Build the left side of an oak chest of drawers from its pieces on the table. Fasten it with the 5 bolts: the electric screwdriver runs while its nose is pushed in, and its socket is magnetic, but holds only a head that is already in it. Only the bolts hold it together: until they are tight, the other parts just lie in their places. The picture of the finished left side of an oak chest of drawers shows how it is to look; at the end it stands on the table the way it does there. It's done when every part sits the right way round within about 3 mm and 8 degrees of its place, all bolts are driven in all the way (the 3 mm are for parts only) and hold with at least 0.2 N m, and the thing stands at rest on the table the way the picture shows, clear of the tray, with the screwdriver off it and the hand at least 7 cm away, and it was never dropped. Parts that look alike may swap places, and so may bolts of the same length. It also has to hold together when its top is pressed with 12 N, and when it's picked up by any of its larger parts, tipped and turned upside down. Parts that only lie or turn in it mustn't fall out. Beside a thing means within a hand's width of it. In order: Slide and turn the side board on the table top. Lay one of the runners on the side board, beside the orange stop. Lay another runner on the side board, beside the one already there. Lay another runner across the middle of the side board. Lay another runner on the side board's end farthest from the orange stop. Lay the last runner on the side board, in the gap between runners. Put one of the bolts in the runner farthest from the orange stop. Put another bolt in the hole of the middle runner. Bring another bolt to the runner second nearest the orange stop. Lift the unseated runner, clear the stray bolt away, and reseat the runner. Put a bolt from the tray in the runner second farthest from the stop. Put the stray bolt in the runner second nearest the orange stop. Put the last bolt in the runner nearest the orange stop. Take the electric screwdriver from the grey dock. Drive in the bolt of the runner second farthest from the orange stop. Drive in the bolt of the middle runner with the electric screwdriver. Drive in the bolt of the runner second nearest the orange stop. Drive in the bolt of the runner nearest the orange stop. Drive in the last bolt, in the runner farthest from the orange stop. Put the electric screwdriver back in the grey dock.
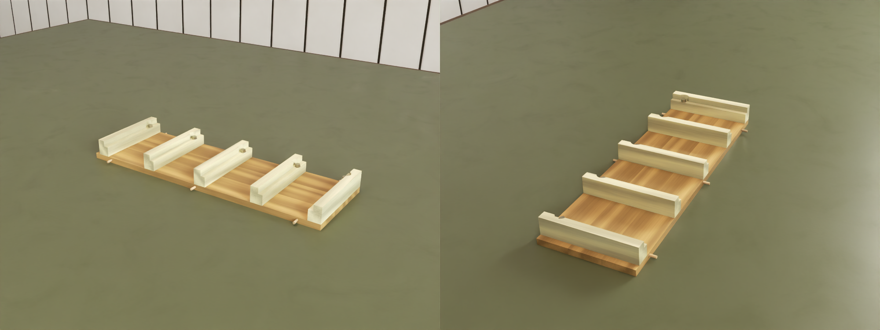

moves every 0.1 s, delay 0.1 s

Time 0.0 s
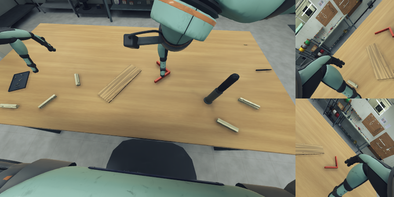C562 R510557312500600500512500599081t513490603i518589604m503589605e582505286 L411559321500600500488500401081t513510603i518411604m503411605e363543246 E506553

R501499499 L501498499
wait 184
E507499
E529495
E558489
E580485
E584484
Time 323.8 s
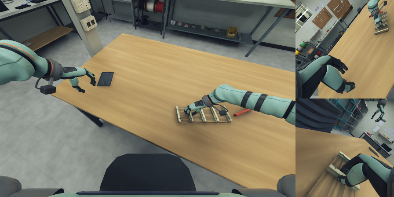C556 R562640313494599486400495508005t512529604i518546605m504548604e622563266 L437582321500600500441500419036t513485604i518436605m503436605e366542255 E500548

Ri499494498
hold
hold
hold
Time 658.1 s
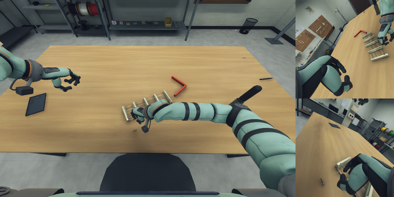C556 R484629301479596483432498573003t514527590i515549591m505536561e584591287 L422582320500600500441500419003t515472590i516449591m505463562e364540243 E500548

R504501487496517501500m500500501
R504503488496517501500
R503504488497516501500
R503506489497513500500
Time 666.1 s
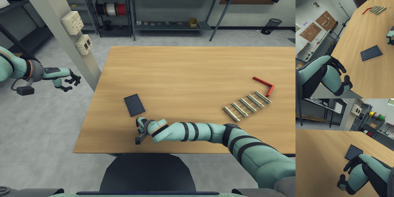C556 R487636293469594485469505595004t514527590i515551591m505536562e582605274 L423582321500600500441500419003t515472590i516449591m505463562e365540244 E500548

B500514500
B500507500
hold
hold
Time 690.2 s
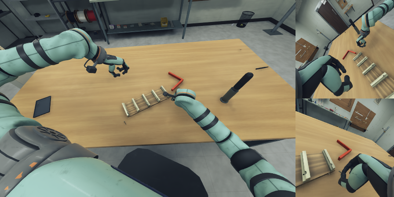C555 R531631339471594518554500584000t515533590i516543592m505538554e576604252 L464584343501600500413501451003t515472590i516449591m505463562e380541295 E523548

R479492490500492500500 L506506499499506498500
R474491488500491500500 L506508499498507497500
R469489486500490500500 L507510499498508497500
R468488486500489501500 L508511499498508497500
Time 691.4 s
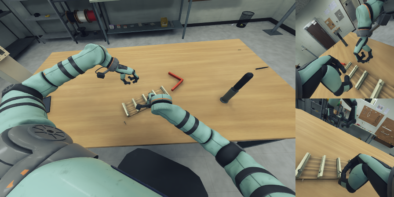C555 R489621322466594503507500600000t515533590i516543592m505538554e562603258 L475600343512598485401510487003t515472590i516449591m505463562e390568304 E523548

R468496484500488501500e489493509 L509513499498509497500
R470496485500488500500e494486515 L509513499498509497500
R474497487501489498500e496482518 L509512499498508497500
R478498490503489497500e498480518 L508511499499507497500
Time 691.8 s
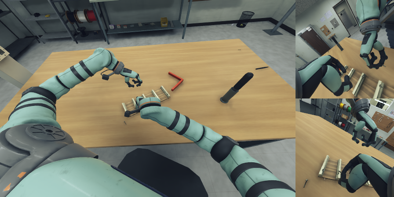C555 R477620316467594498492499600000t515533590i516543592m505538554e558600261 L478606343514597480401514499003t515472590i516449591m505463562e394573306 E523548

R483498493505489496500e500478518 L507509499499506498500
R489499496506489494500e501477517 L506508498499506499500
R495500499508488492500e501479515 L505506498499505498500
R499500501509488491500 L504505499499504498500
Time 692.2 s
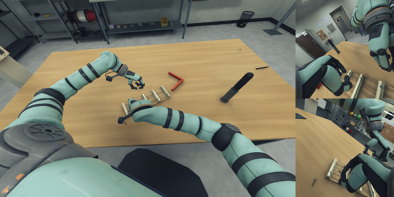C555 R470621314476597501474493596000t515533590i516543592m505538554e558591269 L481611342515596477402518508003t515472590i516449591m505463562e399578307 E523548

R500501502510489491500 L504506499499504499500
R500501502510489491500 L504506499500503499500
R501501501510489490500 L504505498500503499500
R501501501510489490500 L503504498499503499500
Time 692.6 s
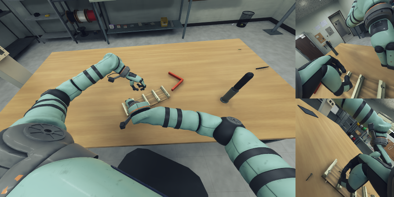C555 R470622316489599512456484588000t515533590i516543592m505538554e558585272 L483614342516595475403520514003t515472590i516449591m505463562e401581308 E523548

R501501502510488490500e500487507 L504504499499503499500
R501502502510488490500 L504505499500503499500
R501501502510489490500 L504506499500504499500
R500501502510489490500 L504506499499504499500
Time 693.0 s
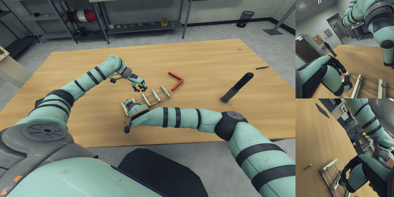C555 R471623318502596527438480576000t515533590i516543592m505538554e558581275 L484617342516595472404522518003t515472590i516449591m505463562e404583309 E523548

R500502502510489491500 L504505499499503499500
R501502502511489491500 L504505499500503499500
R502502502511488490500 L504505499500504499500
R501501502510488490500 L504505499499504499500
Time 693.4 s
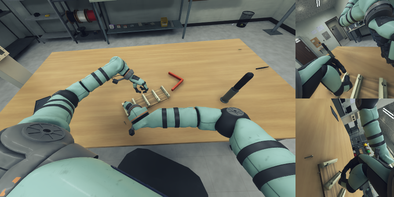C555 R471624320510590543423479561000t515533590i516543592m505538554e557577276 L486620342516594470406524523003t515472590i516449591m505463562e408585310 E523548

R501502502510489490500 L504506499499503499500
R501502502510489490500 L504506498499503499500
R502502501510489490500 L504505498499503499500
R502502502510489490500i501497499 L504505499500503499500
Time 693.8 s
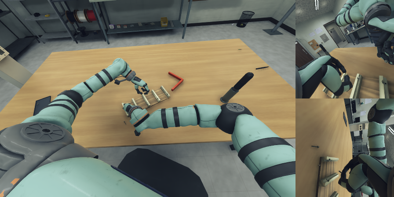C555 R472626322515580558411485543000t515533590i516543592m505538554e557573278 L487624342516593467408526528003t515472590i516449591m505463562e411587311 E523548

R502502502510489490500 L504505499500504499500
R502502502510489490500 L503505499499504499500
R502502502510489490500t501504498 L504505499499503499500
R502502503510488490500 L504505499500503499500
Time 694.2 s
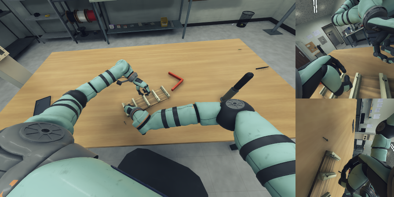C555 R472627324515567573403495525000t515533590i517543592m505538554e556570279 L489627342516592465410528533003t515472590i516449591m505463562e415588312 E523548

R502502503510488491500i500496498 L504505498500503499500
R502502502510489491500 L504505498499504499500
R502503502510489490500 L503504499499504499500
R503502502510489490500e495491502 L503504500500503499500
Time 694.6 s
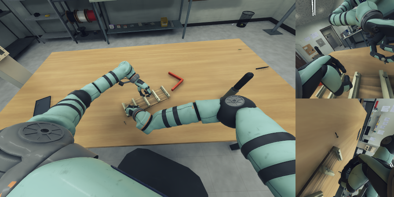C555 R473628326510553584401507508000t515533590i516543592m505538554e556567280 L490630342516591463412530537003t515472590i516449591m505463562e419590313 E523548

R503501502510490491500 L504504500500503499500
R502501502508491492500 L503504499500503499500
R502501501506493494500 L503503498
R501501500505495496500 L503502499500501500500
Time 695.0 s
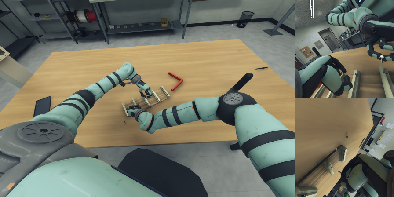C555 R474630328503540592402521494000t515533590i516543592m505538554e554564281 L492633342516591461415532541003t515472590i516449591m505463562e423591314 E523548

R501500500503497497500
R501499500502498498500 L501499499500501500500
hold
hold
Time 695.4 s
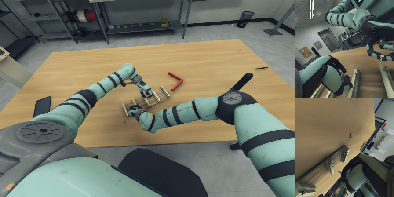C555 R474630328500536593404525491000t515533590i516543592m505538554e554563281 L492633342515591461415532542003t515472590i516449591m505463562e424591314 E523548

hold
hold
hold
Ri501496497
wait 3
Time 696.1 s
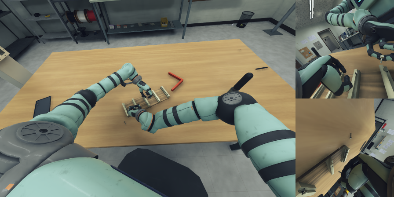C555 R474630328501536593404525491000t515533590i516543592m505538554e554563281 L492633342515591461415532542003t515472590i516449591m505463562e424591314 E523548

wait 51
Rt501504498
hold
hold
R500498498500500501500
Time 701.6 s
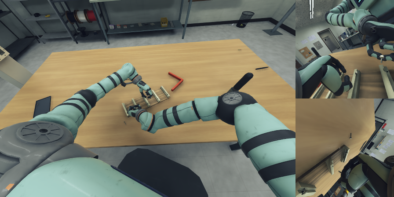C555 R474630328501536593404525491000t515533590i516543592m505538554e554563281 L492633342515591461415532542003t515472590i516449591m505463562e424591314 E523548

R500499498499501502500
R501499499499501503500
R501498500499501504500
R501498500499501504500
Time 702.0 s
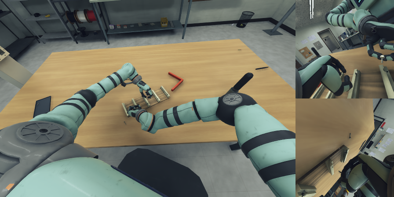C555 R474630328501537593403522492000t515533590i516543592m505538554e555565281 L492633342515591461415532542003t515472590i516449591m505463562e424591314 E523548

R501498499498501504500
R501498499499501503500
R501498499500501502500
hold
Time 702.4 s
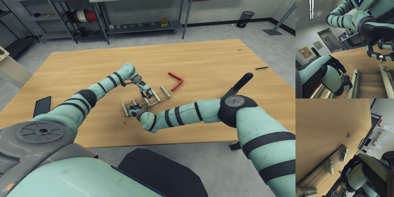C555 R474630328500539592402517493000t515533590i516543592m505538554e557567280 L492633342515591461415532542003t515472590i516449591m505463562e424591314 E523548

hold
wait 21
Rt502504498
hold
hold
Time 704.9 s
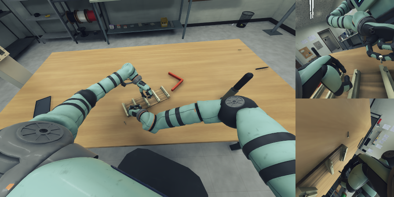C555 R474630328500539592402516493000t515533590i516543592m505538554e557567280 L492633342515591461415532542003t515472590i516449591m505463562e424591314 E523548

hold
hold
hold
hold
hold
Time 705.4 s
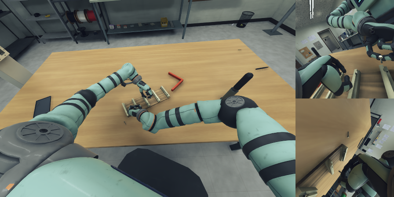C555 R474630328500539592402516493000t516533590i516543592m505538554e557567280 L492633342515591461415532542003t515472590i516449591m505463562e424591314 E523548

Rt500504498
hold
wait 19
R500500498499500501500
R500502498e499501500
